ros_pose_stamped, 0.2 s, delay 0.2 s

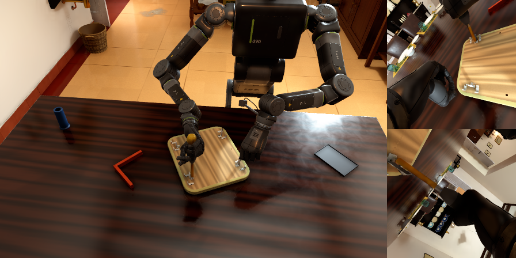R 658 -300 187, 86 -50 -9, 49 87 -6, 0, tips 12 53 118, 19 48 125, 5 37 117, -10 39 73, -22 37 70. L 543 -69 100, 0 0 -100, -87 50 0, 0, tips 18 -41 106, 20 -51 108, 7 -44 68, -10 -42 60, -21 -40 54. Base. Camera 1299 -185 943, -73 -8 -68, -11 99 -1
right_pose: {position: {x: 0.6582, y: -0.3001, z: 0.1869}, orientation: {x: 0.167, y: 0.717, z: -0.195, w: 0.648}}
right_gripper: {position: 0.0000}
right_thumb: {thumb_x: 0.0125, thumb_y: 0.0531, thumb_z: 0.1181}
right_index: {index_x: 0.0190, index_y: 0.0479, index_z: 0.1247}
right_middle: {middle_x: 0.0051, middle_y: 0.0366, middle_z: 0.1175}
right_ring: {ring_x: -0.0098, ring_y: 0.0387, ring_z: 0.0731}
right_little: {little_x: -0.0223, little_y: 0.0367, little_z: 0.0703}
left_pose: {position: {x: 0.5434, y: -0.0686, z: 0.0998}, orientation: {x: 0.502, y: -0.865, z: 0.001, w: 0.001}}
left_gripper: {position: 0.0000}
left_thumb: {thumb_x: 0.0183, thumb_y: -0.0409, thumb_z: 0.1059}
left_index: {index_x: 0.0197, index_y: -0.0506, index_z: 0.1079}
left_middle: {middle_x: 0.0068, middle_y: -0.0443, middle_z: 0.0678}
left_ring: {ring_x: -0.0097, ring_y: -0.0417, ring_z: 0.0604}
left_little: {little_x: -0.0210, little_y: -0.0399, little_z: 0.0544}
base: {forward: 0.0000, left: 0.0000, turn_left: 0.000}

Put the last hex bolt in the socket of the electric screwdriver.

right_pose: {position: {x: 0.6587, y: -0.3028, z: 0.1872}, orientation: {x: 0.168, y: 0.719, z: -0.194, w: 0.646}}
right_thumb: {thumb_x: 0.0185, thumb_y: 0.0662, thumb_z: 0.1121}
right_index: {index_x: 0.0192, index_y: 0.0344, index_z: 0.1186}
right_middle: {middle_x: 0.0050, middle_y: 0.0376, middle_z: 0.1185}
right_ring: {ring_x: -0.0100, ring_y: 0.0399, ring_z: 0.0656}
right_little: {little_x: -0.0214, little_y: 0.0387, little_z: 0.0596}
left_pose: {position: {x: 0.5433, y: -0.0685, z: 0.1000}, orientation: {x: 0.502, y: -0.865, z: 0.001, w: 0.000}}
left_thumb: {thumb_x: 0.0182, thumb_y: -0.0426, thumb_z: 0.1054}
left_index: {index_x: 0.0198, index_y: -0.0474, index_z: 0.1057}
left_middle: {middle_x: 0.0068, middle_y: -0.0443, middle_z: 0.0674}
left_ring: {ring_x: -0.0097, ring_y: -0.0417, ring_z: 0.0600}
left_little: {little_x: -0.0207, little_y: -0.0398, little_z: 0.0543}
base: {forward: -0.0001, left: -0.0002, turn_left: 0.000}
